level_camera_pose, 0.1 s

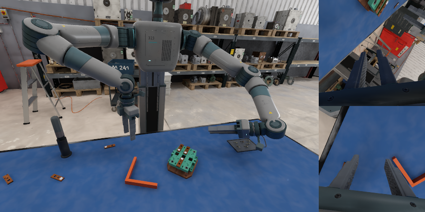R -132 445 583, 0 100 0, 60 -1 -80, 60. L 284 426 610, -85 35 40, -51 -72 -47, 23. Base. Camera 551, 2 44 90, 100 -4 0
R467611396500600500560499420060 L571607402415535540449428453023 B500500500

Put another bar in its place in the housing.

R450615398500600500551500414060
